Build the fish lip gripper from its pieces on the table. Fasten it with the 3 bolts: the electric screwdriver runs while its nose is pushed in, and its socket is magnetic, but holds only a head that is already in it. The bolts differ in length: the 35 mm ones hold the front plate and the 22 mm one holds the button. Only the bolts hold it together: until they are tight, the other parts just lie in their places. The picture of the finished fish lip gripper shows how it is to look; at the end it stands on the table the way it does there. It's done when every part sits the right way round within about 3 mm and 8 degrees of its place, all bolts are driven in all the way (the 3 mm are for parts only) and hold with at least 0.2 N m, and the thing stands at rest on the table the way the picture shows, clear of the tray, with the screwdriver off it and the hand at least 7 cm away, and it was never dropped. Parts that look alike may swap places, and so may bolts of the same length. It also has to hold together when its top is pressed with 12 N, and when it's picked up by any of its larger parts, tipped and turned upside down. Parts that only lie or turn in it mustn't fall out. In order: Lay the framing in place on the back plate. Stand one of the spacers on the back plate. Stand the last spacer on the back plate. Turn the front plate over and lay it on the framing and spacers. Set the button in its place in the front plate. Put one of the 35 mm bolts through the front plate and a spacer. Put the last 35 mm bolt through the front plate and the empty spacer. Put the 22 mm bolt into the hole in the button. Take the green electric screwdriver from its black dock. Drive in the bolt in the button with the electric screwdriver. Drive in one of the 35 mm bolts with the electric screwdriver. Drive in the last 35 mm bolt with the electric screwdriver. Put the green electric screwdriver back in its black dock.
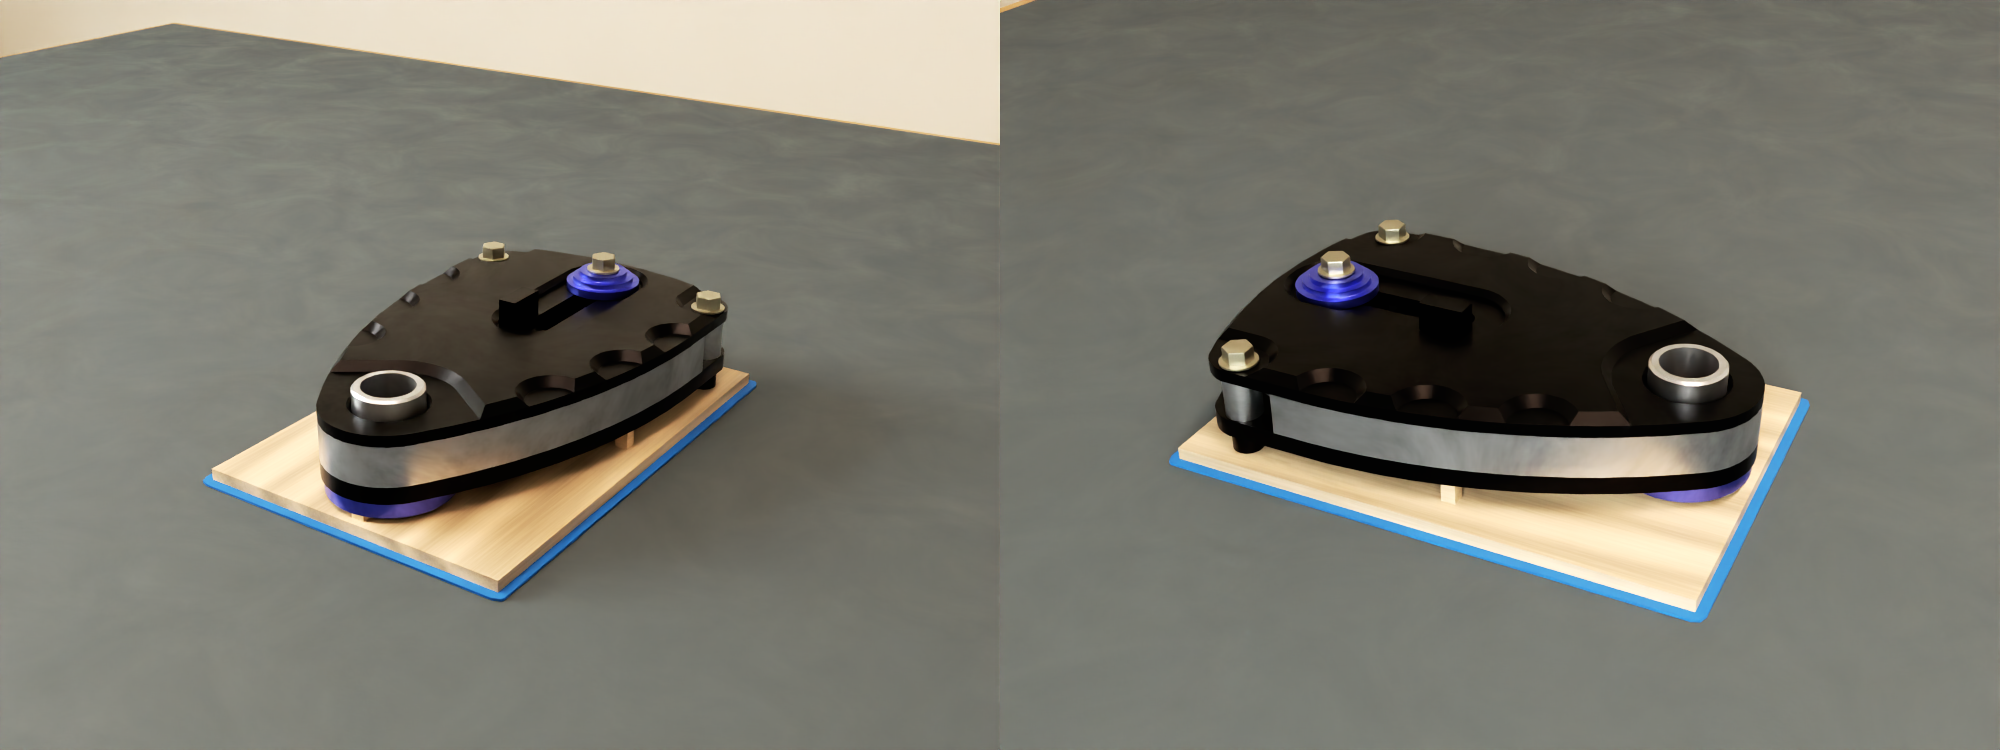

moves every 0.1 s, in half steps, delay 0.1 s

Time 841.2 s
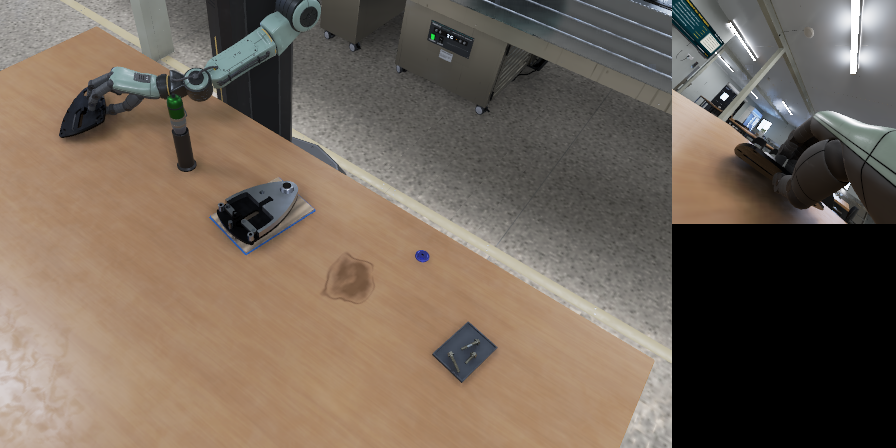C550 R363739537423563493437422493009t521548646i531576650m508576649r486552567e490694598

R507506501m500499500
R508500503t501505499
R513500502t501505498
R514500500t501506498
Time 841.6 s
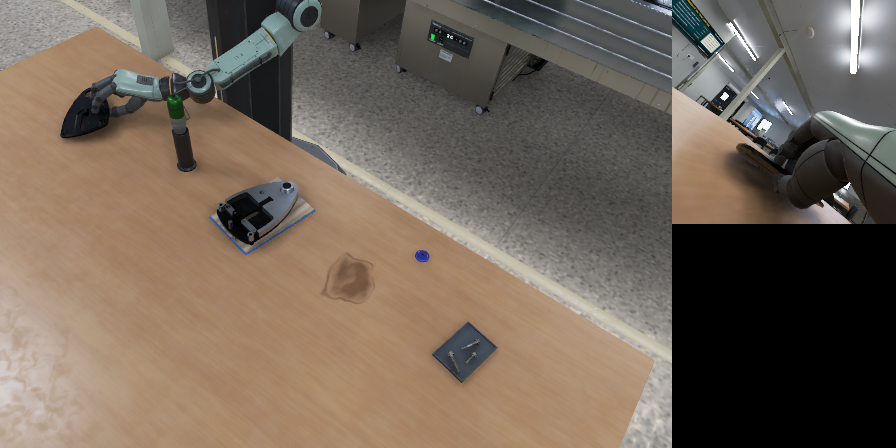C550 R364741537423563493437422493009t521548646i530576650m508576649r486552567e491694599

R514498503i500497499
R514498503
R514500503t501506497
R514500503t500501498i500501499m499504500r500499501
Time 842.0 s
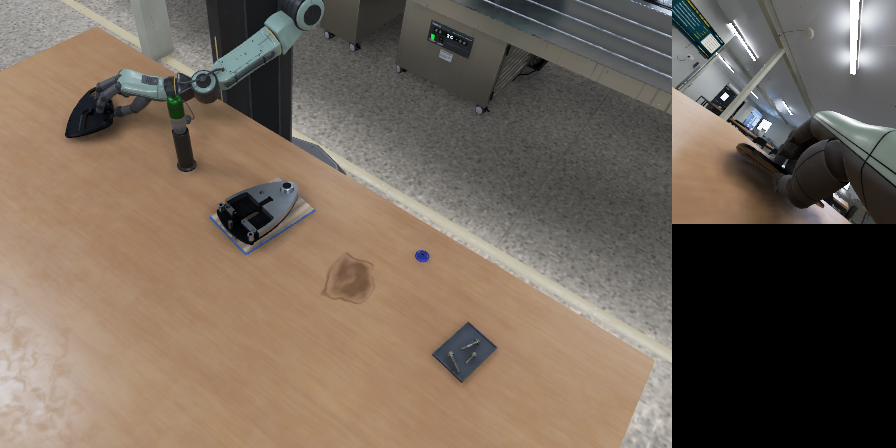C550 R367741538423563493437422493009t521548646i531576650m508576649r486552567e493694601

R516496502t499491501i500505500m500508501r500498506
R518486502t499487502i500506500r501497508
R518474502t499486502i500504500m501502500r501498508
R517462503t499490501i500501500m500498500r500499506
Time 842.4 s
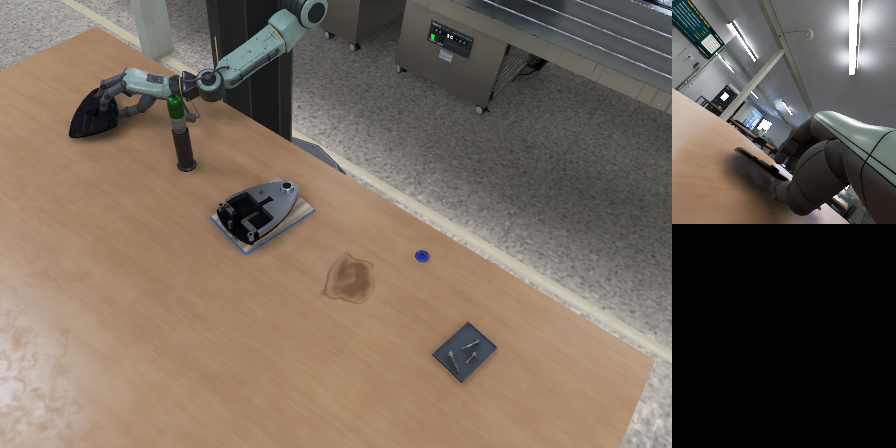C550 R371738538423563493437423493030t520533648i531581650m508583650r487548575e495693604

R516446502t500494501r500500504
R513446502t500498500
R507456501t500502500r500500501
R503472500t500503500
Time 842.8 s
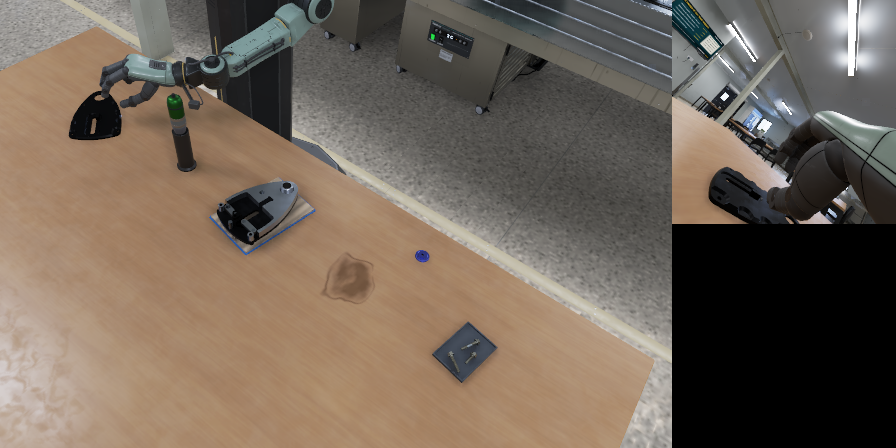C550 R374727539423564493437423493033t519529648i531581650m508581650r487548579e499692608

hold
R500498500
Rt500501500
hold
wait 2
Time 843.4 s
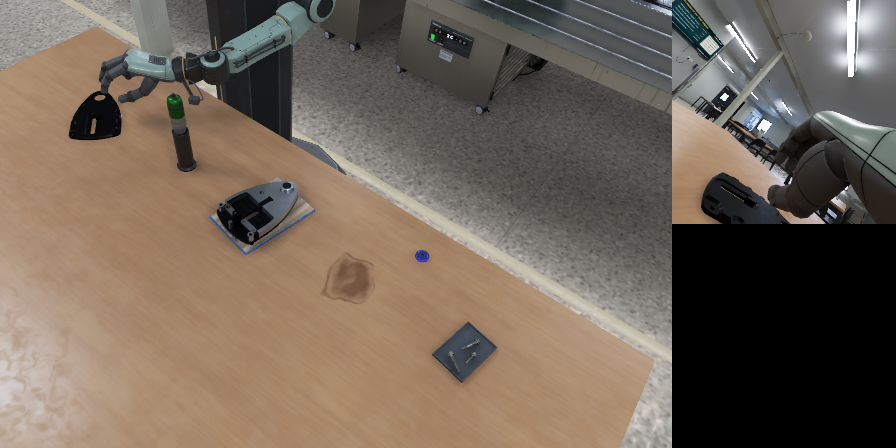C550 R374726539423563493437423493031t520531648i531581650m508581650r486548579e500692608

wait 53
Rt500498501i500502501m500499499
Rt499488502i498514503m499489493
Rt500473502i495528502m499475471
Rt500465499i494532499m500476455
Rt501472498i494528496m502486458
